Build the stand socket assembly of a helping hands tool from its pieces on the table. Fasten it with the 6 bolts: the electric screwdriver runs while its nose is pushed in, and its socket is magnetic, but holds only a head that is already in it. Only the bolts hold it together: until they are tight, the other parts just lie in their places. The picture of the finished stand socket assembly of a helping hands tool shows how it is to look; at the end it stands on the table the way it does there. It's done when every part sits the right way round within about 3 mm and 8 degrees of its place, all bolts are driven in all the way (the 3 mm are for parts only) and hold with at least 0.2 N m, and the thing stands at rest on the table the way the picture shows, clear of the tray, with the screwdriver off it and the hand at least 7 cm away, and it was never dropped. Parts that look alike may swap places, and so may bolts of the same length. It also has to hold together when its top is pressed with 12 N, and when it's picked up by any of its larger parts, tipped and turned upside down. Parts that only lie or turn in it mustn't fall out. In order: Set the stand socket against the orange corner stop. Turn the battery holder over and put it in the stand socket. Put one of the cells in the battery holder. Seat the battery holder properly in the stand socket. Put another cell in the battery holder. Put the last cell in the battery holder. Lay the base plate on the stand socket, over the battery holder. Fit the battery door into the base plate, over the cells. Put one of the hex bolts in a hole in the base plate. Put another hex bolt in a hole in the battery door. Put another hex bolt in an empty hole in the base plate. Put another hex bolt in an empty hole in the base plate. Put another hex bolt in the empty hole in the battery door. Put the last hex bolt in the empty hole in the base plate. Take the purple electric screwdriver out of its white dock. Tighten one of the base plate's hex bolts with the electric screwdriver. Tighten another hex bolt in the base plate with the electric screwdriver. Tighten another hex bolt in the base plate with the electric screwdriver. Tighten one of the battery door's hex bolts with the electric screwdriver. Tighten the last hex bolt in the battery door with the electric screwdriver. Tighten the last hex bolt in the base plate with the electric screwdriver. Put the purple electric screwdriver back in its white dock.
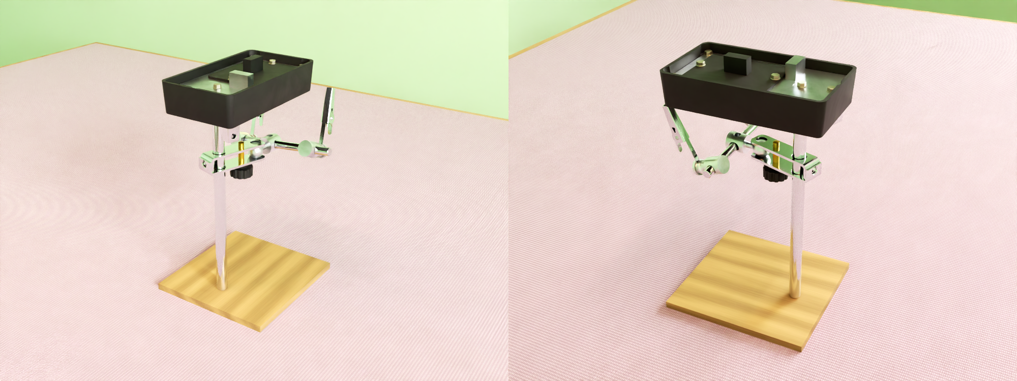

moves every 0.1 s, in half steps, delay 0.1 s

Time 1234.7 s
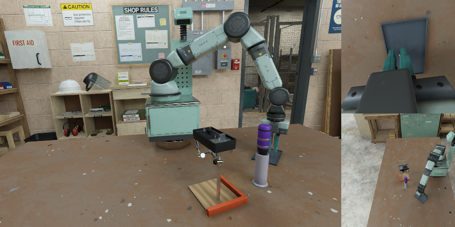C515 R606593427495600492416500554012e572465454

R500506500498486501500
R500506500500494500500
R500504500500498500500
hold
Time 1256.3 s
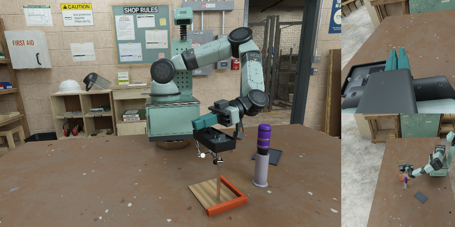C515 R517546383408520466465500594006e579479462

hold
hold
hold
hold
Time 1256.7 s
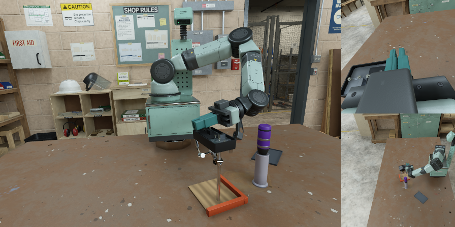C515 R517546383408520466465500594006e579479462

hold
R500500500
hold
hold
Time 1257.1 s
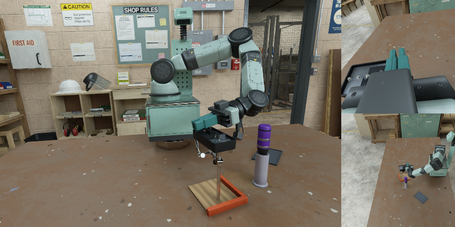C515 R517546383408520466465500594006e579479462

hold
hold
hold
hold
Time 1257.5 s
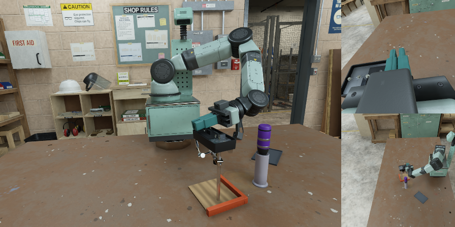C515 R517546383408520466465500594006e579479462

hold
hold
hold
hold
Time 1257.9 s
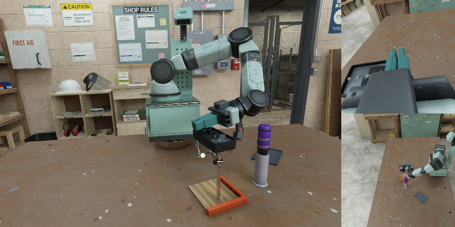C515 R517546383408520466465500594006e579479462

hold
hold
hold
hold
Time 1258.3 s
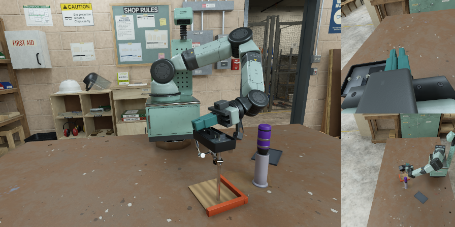C515 R517546383408520466465500594006e579479462

hold
R503500500
hold
hold
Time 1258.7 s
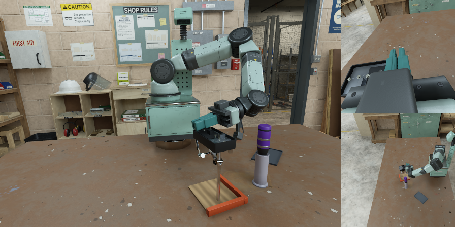C515 R518546383408520466465500594006e579479462

R501500502
hold
R498500501
hold
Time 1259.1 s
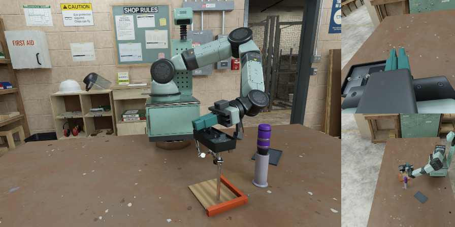C515 R517546383408520466465500594006e579479462

R500500500
R502500499
hold
hold
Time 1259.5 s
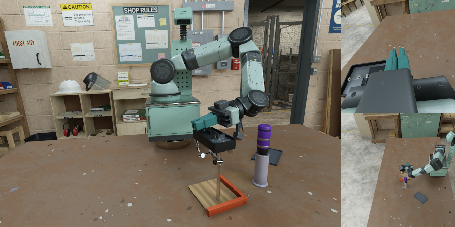C515 R517546383408520466465500594006e579479462

R503500500
hold
hold
hold
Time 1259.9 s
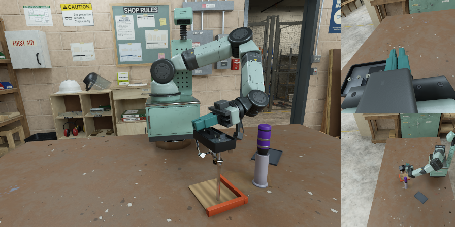C515 R518546383408520466465500594006e579479462

R500502500
hold
hold
hold
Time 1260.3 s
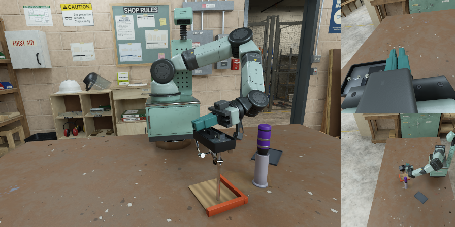C515 R517546383408520466465500594006e579479462

hold
hold
hold
hold
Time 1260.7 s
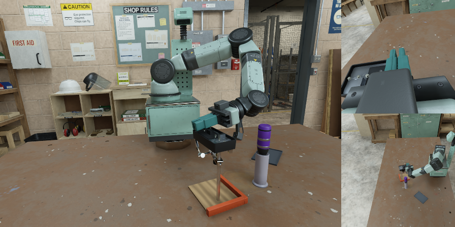C515 R517546383408520466465500594006e579479462

hold
hold
hold
hold
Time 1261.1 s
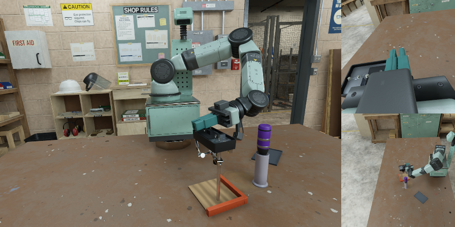C515 R517546383408520466465500594006e579479462

hold
hold
hold
hold
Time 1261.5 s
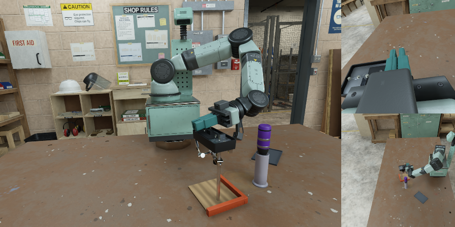C515 R517546383408520466465500594006e579479462

hold
hold
hold
hold
